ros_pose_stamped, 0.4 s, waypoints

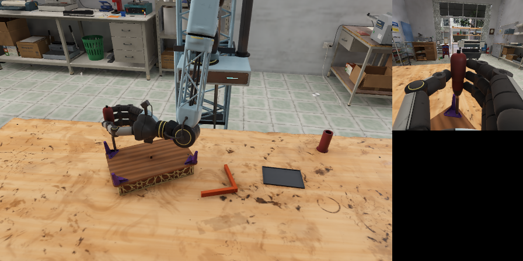R 592 -294 206, -17 -99 1, -98 17 -4, 29, tips 0 -26 175, 30 26 178, 0 27 178, -30 25 177. Camera 1359 60 702, -83 -6 -56, -8 100 2
pose: {position: {x: 0.5918, y: -0.2944, z: 0.2057}, orientation: {x: 0.442, y: -0.548, z: 0.468, w: 0.534}}
gripper: {position: 0.0292}
thumb: {thumb_x: 0.0000, thumb_y: -0.0259, thumb_z: 0.1750}
index: {index_x: 0.0303, index_y: 0.0259, index_z: 0.1778}
middle: {middle_x: 0.0000, middle_y: 0.0266, middle_z: 0.1778}
ring: {ring_x: -0.0303, ring_y: 0.0245, ring_z: 0.1769}

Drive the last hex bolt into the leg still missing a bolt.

pose: {position: {x: 0.5921, y: -0.2944, z: 0.2023}, orientation: {x: 0.442, y: -0.548, z: 0.469, w: 0.534}}
gripper: {position: 0.0145}
thumb: {thumb_x: 0.0000, thumb_y: -0.0080, thumb_z: 0.1689}
index: {index_x: 0.0303, index_y: 0.0151, index_z: 0.1748}
middle: {middle_x: 0.0000, middle_y: 0.0154, middle_z: 0.1738}
ring: {ring_x: -0.0303, ring_y: 0.0144, ring_z: 0.1737}
